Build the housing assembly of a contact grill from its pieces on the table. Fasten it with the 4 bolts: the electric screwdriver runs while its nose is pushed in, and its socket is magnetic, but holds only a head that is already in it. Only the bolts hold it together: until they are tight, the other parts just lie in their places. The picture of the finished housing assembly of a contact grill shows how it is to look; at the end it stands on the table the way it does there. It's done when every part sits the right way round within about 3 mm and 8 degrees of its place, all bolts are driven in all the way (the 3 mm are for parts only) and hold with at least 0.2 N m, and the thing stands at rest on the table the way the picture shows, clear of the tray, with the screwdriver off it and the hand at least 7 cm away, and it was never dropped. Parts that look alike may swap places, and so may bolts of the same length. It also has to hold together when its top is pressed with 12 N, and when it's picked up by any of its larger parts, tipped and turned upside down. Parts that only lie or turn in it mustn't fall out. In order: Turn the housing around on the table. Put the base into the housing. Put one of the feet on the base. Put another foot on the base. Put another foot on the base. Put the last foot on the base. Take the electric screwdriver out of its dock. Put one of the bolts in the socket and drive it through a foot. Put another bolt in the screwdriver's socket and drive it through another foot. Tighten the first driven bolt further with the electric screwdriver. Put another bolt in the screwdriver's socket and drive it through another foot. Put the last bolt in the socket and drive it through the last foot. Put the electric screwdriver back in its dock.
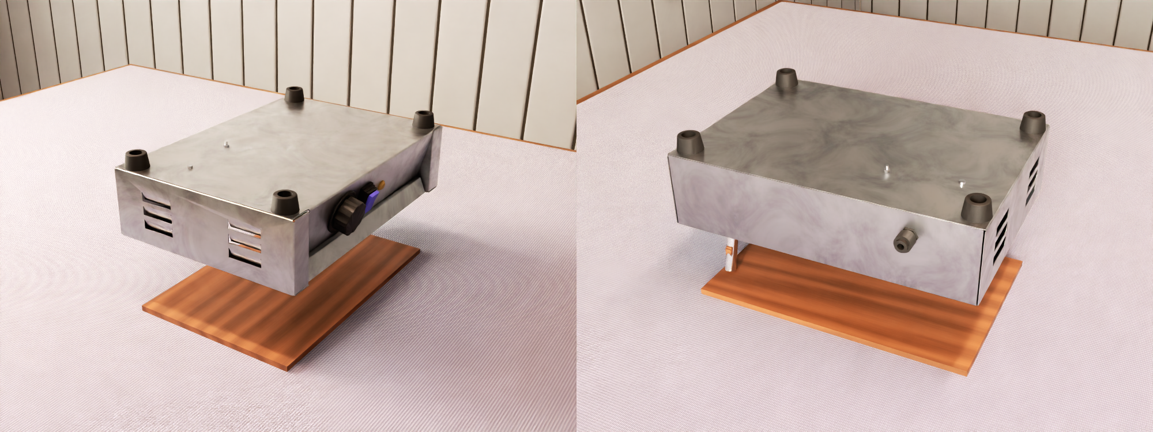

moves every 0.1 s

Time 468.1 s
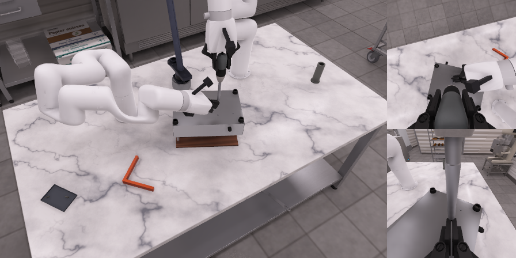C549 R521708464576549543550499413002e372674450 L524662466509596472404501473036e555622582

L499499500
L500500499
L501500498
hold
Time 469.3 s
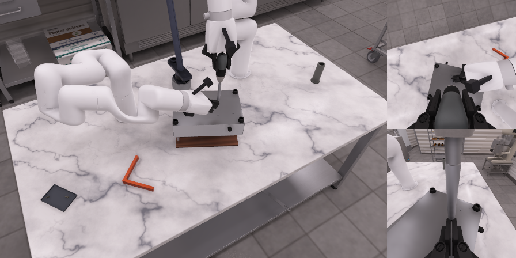C549 R521708464576549543550499413002e372674450 L524662465509596472404501473036e556622581

hold
hold
hold
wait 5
L500500500501503500500
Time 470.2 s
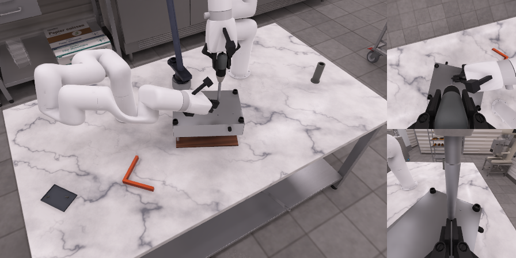C549 R521708464576549543550499413002e372674450 L524662465508596472404501473036e555622582

L499500500501508500500
L500500500500510500500
L500500501500510500500
L500500501501510500500
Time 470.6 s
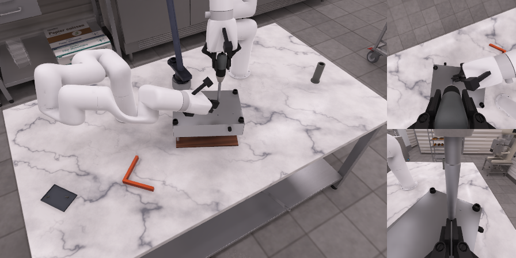C549 R521708464576549543550499413002e372674450 L524662465506596471401501484036e555622583

L500500500501510500500
L499500500501510500500
R500499499 L500500500500510500500
L500500501500511500500
